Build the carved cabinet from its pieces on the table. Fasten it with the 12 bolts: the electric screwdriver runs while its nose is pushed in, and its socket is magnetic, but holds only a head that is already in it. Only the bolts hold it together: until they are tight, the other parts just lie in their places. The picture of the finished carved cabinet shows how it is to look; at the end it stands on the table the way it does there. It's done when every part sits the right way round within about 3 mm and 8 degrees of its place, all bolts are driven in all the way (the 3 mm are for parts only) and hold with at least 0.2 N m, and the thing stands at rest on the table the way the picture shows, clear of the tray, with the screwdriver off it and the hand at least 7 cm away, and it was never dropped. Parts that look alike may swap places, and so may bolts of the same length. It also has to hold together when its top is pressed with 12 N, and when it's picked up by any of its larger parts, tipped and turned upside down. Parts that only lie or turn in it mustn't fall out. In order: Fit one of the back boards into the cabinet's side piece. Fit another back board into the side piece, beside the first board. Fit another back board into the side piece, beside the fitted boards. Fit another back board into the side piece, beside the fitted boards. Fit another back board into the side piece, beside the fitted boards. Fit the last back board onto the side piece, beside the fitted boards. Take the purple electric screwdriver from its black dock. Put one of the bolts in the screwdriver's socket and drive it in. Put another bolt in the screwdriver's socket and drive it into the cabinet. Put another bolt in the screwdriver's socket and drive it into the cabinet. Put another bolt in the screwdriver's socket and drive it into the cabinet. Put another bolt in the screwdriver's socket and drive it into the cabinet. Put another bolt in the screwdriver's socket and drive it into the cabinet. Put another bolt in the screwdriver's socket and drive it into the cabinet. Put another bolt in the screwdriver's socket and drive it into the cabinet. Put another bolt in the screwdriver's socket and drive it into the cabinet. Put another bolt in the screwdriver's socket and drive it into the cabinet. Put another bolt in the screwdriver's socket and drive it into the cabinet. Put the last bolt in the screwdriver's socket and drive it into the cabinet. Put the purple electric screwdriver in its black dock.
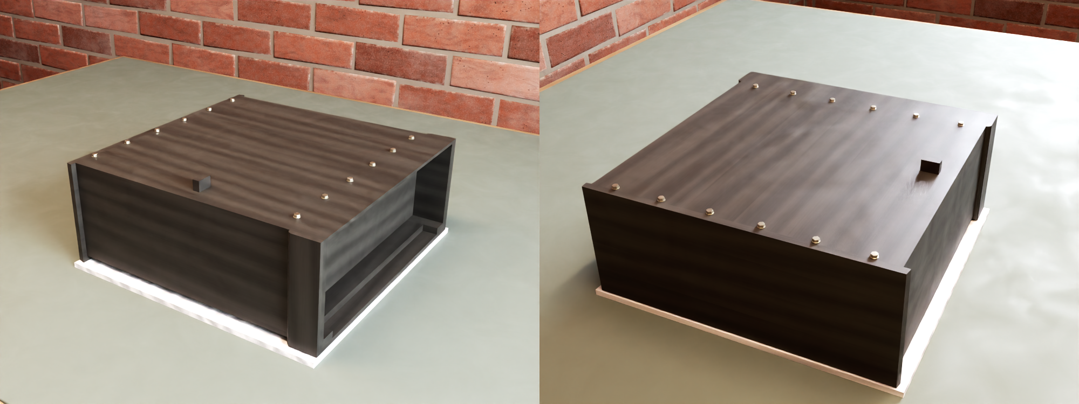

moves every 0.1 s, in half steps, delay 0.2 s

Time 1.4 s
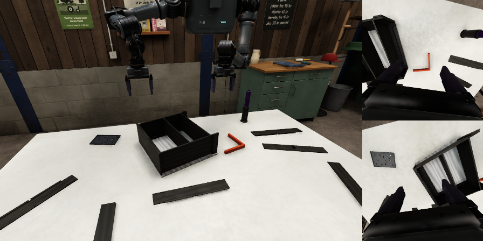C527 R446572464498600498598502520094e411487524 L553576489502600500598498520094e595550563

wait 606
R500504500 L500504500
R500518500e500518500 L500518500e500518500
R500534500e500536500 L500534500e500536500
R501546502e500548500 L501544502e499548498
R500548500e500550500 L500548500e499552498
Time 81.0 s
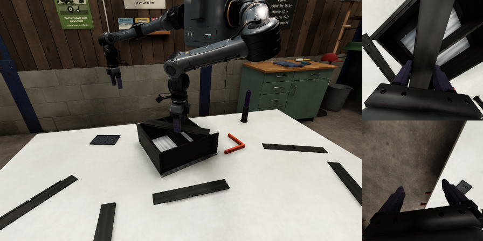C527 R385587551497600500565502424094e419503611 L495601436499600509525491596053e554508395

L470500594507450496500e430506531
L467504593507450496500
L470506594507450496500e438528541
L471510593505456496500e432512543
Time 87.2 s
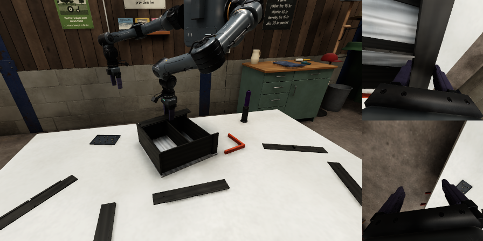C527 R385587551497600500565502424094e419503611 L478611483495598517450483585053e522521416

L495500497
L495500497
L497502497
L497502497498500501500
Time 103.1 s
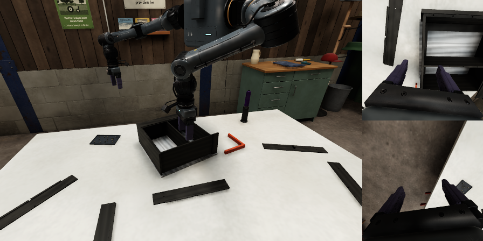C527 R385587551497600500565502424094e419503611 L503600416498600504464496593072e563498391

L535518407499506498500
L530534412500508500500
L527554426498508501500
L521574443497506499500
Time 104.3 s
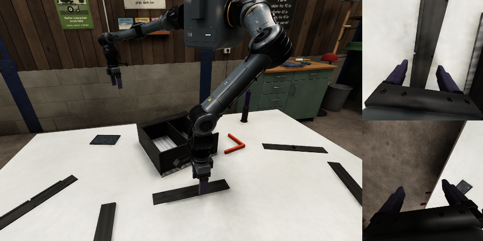C527 R385587551497600500565502424094e419503611 L515638383500600502476498597072e564513395

L500514500
L500512500
L500510500
L500508500
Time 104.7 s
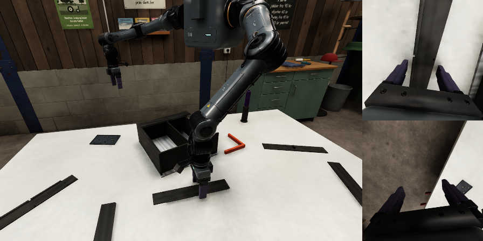C527 R385587551497600500565502424094e419503611 L515643383499600502476498597072e562516397

L500506500
L500504500
hold
hold
hold
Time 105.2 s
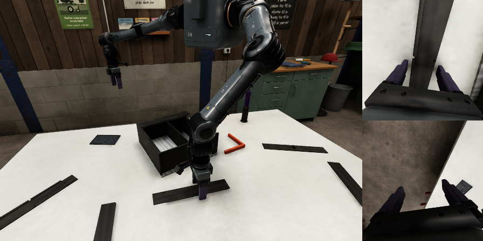C527 R385587551497600500565502424094e419503611 L515644382499600502476498597073e561518397

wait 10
L500502500500500500470
hold
hold
hold
hold
hold
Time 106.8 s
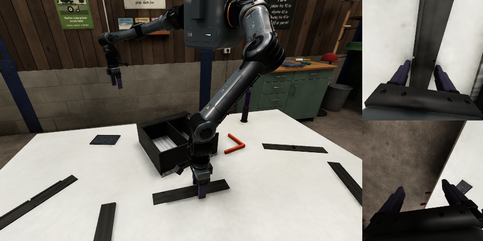C527 R385587551497600500565502424094e419503611 L515644383500600502476498597054e561518397

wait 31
L500498500
L501480502
L501458502501500502500
L497434499504498505500
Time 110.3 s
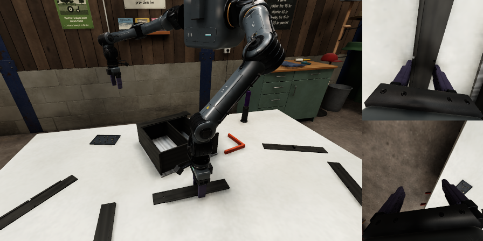C527 R385587551497600500565502424094e419503611 L515644383500600502476498597053e561518397

R503500495500500500478 L498418501511496507500
R511498482499500498500 L494406506519494515500
R522496465495500497500e492498488 L488402514528490520500
R537494446489500491500e490490489 L481400527533488523500
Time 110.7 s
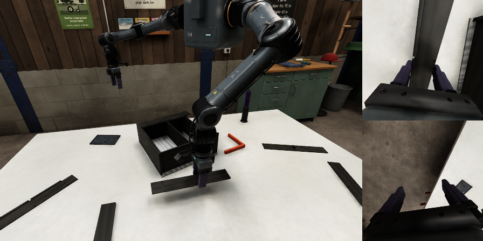C527 R385587550497600500565502424094e419503611 L515628383494600507474491596053e569509394

R546492435480500483500e490488489 L472404538536488526500e556464499
R554490421470500474500 L464412552538488526500
R560490413462500466500 L456420565539488523500
R563490408459500465500e501510497 L447434576539490523500
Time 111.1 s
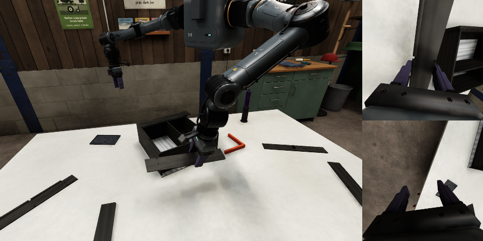C527 R394585537507599489565487425072e417502608 L510606390475592529470464588053e584500392

R560486407457500465500 L442446582539490523500
R558482408457500464500 L442456586539490523500
R561484409459500463500 L440460589539492523500
R561482409457500465500 L440464589541492522500
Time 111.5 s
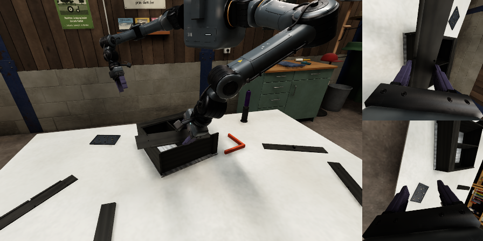C527 R408583516532586460556449435072e417504607 L498592406457574551472435571053e589499393

R561480409457500464500 L440464589541492522500
R558480414459500463500 L442464588540492521500
R558480414457502465500 L442462586540494521500e483542507
R556480413457502465500 L441462584540494521500
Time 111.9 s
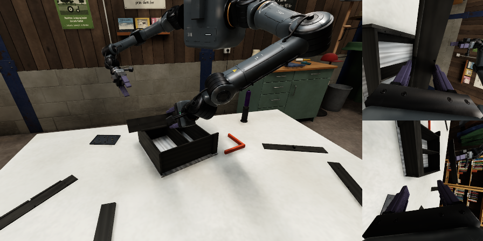C527 R423579496553558438537418456072e418513603 L485583426443548567481413546053e589505395

R554480413459500463500 L444462586542496518500
R553478416459500465500 L445464583540496519500
R552480420463502470500 L446466579535498516500
R545486433474502477500 L453470570525498511500
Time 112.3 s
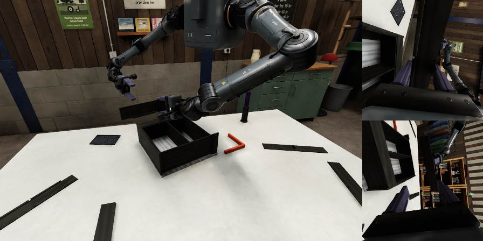C527 R434575478563525426516403481072e421527595 L474576442436521574492402520053e585516397

R535488445485502486500 L460476559515498508500
R524492458492502494500 L472484543508500504500
R517496474 L480490530503500501500
R508500487499500498500 L492494515
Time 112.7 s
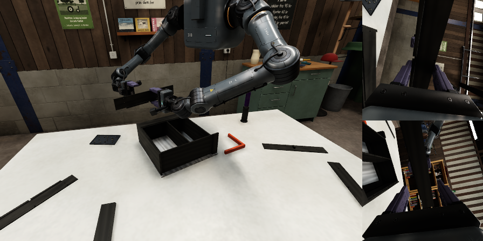C527 R444571463564497423498400501072e427540583 L463569457434500575501400501053e578527401

L497498505
hold
hold
hold
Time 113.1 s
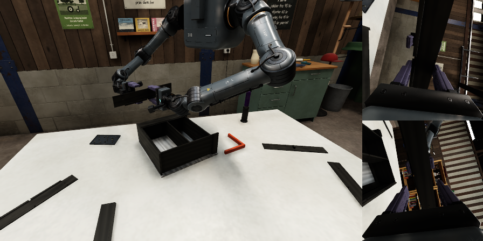C527 R447570459564495423496400503072e428542581 L460567461434498575502400500053e576528402

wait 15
R506498492
R515496482
R520496472501500502500
R522496470
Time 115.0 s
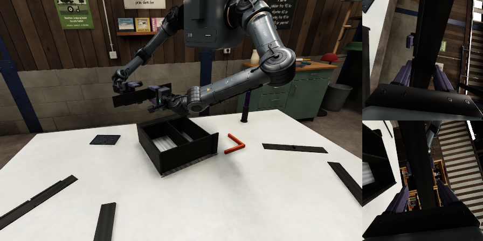C527 R447570459564495423496400503072e428542580 L460567461434498575502400500053e576528402

R517494475
R513496483
R507498489
hold
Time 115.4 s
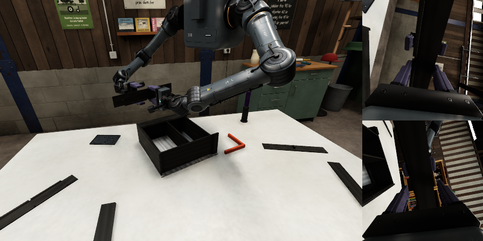C527 R451569453564496423497400503072e429544576 L460567461434499575502400500053e576528402

hold
hold
hold
R500500500500502500470
hold
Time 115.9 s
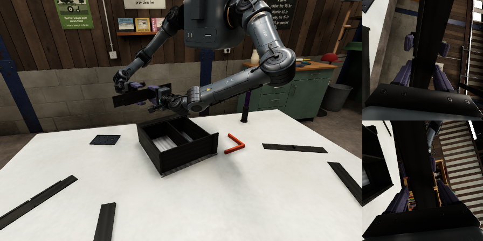C527 R452569451564496423497400503072e430545575 L460567461434498575502400500053e576528402

R501502502500500500500
R500500500
hold
hold
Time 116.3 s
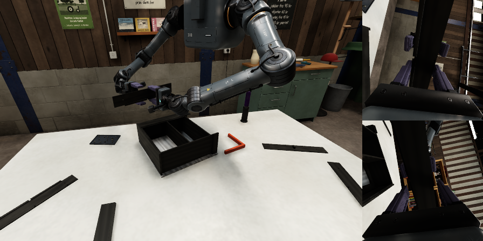C527 R452569452563496423497400503071e430545576 L460567461434499575502400500053e576528402

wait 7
L500500500500500500515
hold
hold
hold
hold
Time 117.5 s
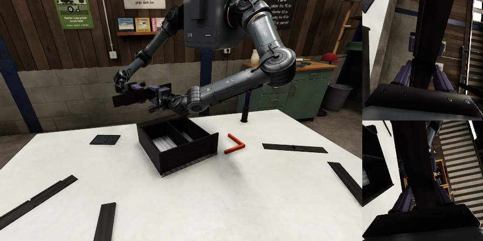C527 R452569451564496423497400503053e430545576 L460567461434498575502400500053e576528402

hold
hold
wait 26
R503500501 L503500497
R509502503499500509500e494490506 L514500485
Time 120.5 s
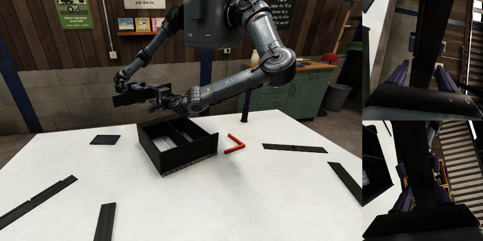C527 R452569451564496423497400503053e430545576 L460567461434498575502400500068e576528402

R516504505496500520500 L528502470
R519506506494498533500 L541504451497500497500
R519508506493496542500 L553508437491500492500
R514506506492496547500 L559514428479500481500
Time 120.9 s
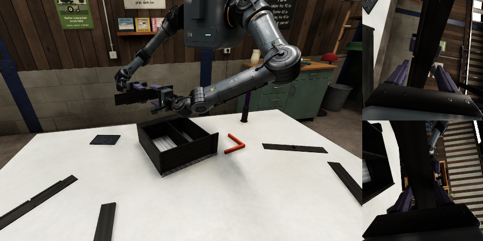C527 R455570452564501423508400505053e429543577 L465568456434499575502400500068e579527401

R514506504493494549500 L563524427465500469500
R514508506493490551500 L561532428457500464500
R513506506491486551500 L561538430454502460500e524430484
R511506507491484551500 L561540430453502459500
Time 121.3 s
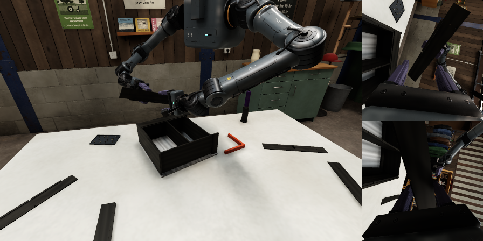C527 R458572453563520425543411512053e424538579 L478572441436525572484403520068e590514397

R513506506493484549500 L560540426454500460500
R513506508495482548500 L563542427454500460500
R513508508495480548500 L564540427453502459500
R511506507494476546500 L564536425453502459500
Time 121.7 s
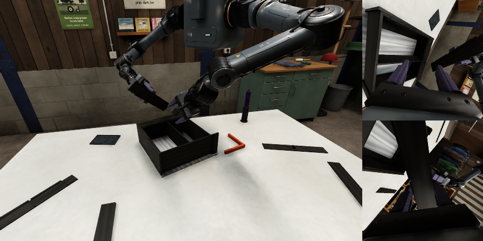C527 R460573455560539431571434525053e420531578 L492581425450566556457425550068e594502395

R511506507496474546500 L563534423453500459500
R511506507496472546500 L565534422453500459500e469484489
R511504507495470544500e483468466 L563532423454500460500
R513502508497470541500 L557526429462500468500
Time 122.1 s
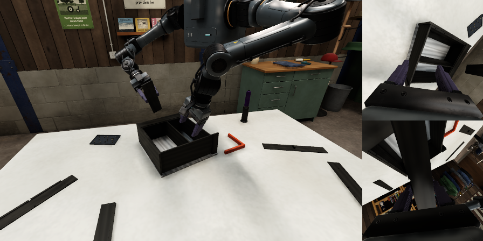C527 R462574456556555438583461540053e416526573 L505588411472590532441457569068e592497394

R509504508498468540500 L550524440472500478500
R513508508500466540500 L540520455482502485500
R511506509502464537500 L526512470
R509504510503462537500 L512506484497500499500
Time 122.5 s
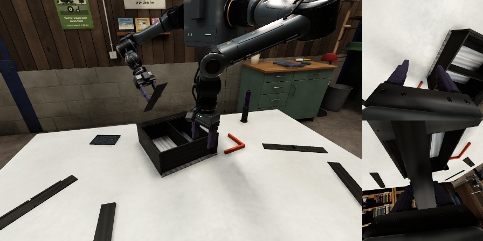C527 R465575458547573450577493563053e412519565 L519595394496600504435495576068e587495392

R511504509503460535500
R511504509504460532500
R509504508506460532500
R509504508506458532500
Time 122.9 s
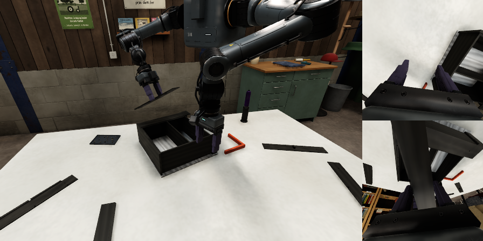C527 R467576460539584463558509581053e411513553 L522596391498600502435497576068e588495392

R509504510507456529500e508450432
R509504510511456526500e510428427
R508504510512454525500e516422425
R509504510512454523500e525422427
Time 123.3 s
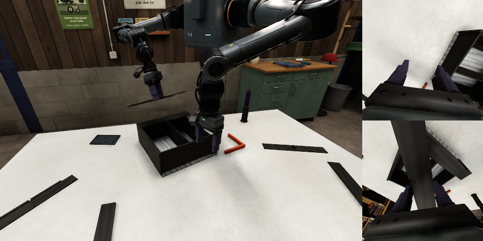C527 R469577462528593478525515596053e413505538 L522596391498600502435498576068e588495392

R510504511513454521500e535422428
R509502510515454520500e546422426 Le498500501
R509506510516454518500e554432426
R513508515519454515500 Le502508499
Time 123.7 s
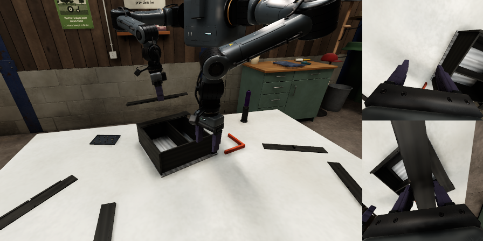C527 R472578464516599495488507599053e418487522 L522596391498600502435497576068e588494392

R518510511519456513500e563464435
R540538519513472508500e561482442
R554558518506488504500
R543584517
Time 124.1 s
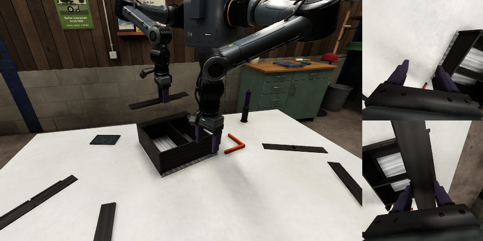C527 R476581467501599513452489587053e431477507 L521596391498600502435497576068e588495392

R524592509e517576486
R509582503 Le498500501
R504560501
R499540496
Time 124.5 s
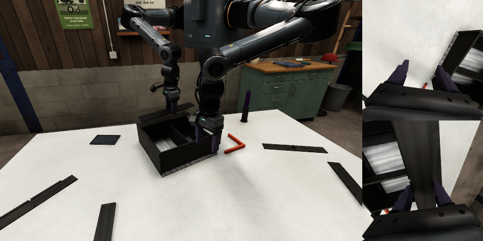C527 R484600470500599515450487585053e439487500 L521596391498600502435497576068e589496392

R498530501
R500518500e496524506
R500514500
R500510500e496522508
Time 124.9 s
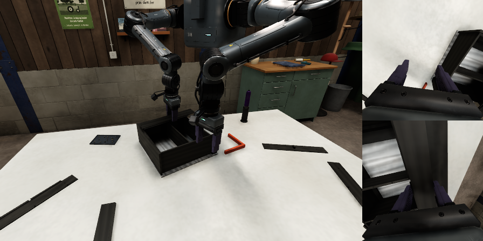C527 R484609470500599514450487585053e441494499 L522596391498600502435497576068e588495392

R499506498
R500508500
R501506502
hold
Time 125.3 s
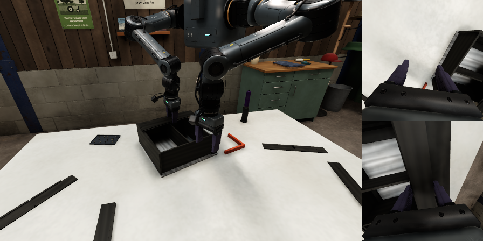C527 R484611470500599514450487585053e441498500 L521596391498600502435497576068e588495392

hold
R500500500
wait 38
R506502504499500498500
R511502509499498498500
R508502506
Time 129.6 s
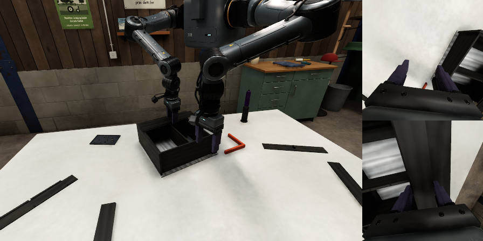C527 R484611470500599514450487585053e441499500 L521596391498600502435497576068e588495392

R503504501
R500506500
R499506498
hold
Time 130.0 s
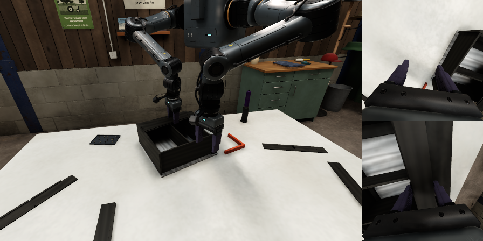C527 R485612471500599514449488585053e441500500 L521596391498600502435497576068e588495392

R497500499
R496500499
R495502497
R497502497
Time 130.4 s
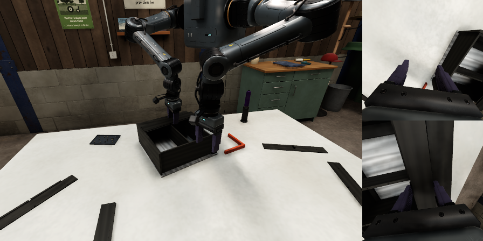C527 R485613471500599514449488585053e441500500 L521596391498600502435497576068e588495392

R497502497
R495504497500500500500
R496504499499500503500
R496504499
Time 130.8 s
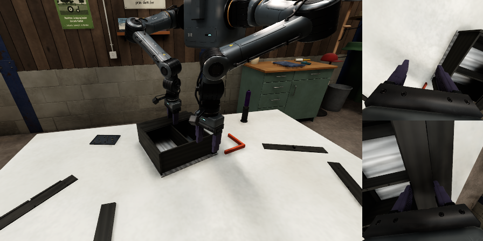C527 R485613471500599514449488585053e441500500 L522596391498600502435497576068e588495392

R497504499499500504500
R497504499
R499504498499500503500
hold
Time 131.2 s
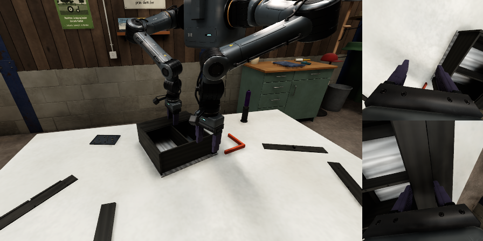C527 R485614471498599513449488585053e442501500 L522596391498600502435497576068e588495392

hold
R500500500
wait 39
R500500500498500501514
R500500500498500501505
hold
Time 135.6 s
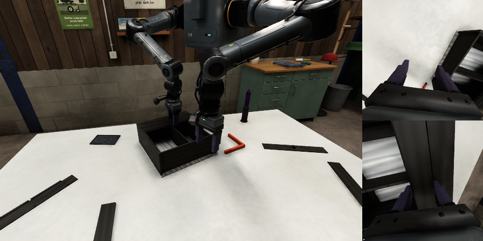C527 R485615471497599513449488585053e442501499 L521596391498600502435497576068e588495392

hold
hold
hold
hold
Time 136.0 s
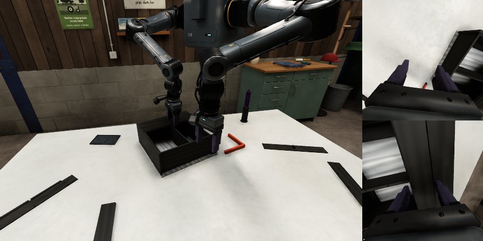C527 R485615471497599512449488585058e442501499 L521596391498600502435497576068e588495392

hold
R498500501
R499500503
R497500505
R497500505
hold
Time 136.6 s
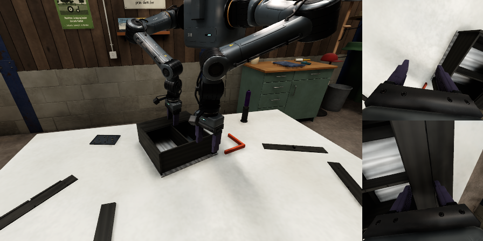C527 R485615471497599512449488585058e442501500 L521596391498600502435497576068e588495392

R498500501
R498500501
hold
R500500500
R501500497
hold
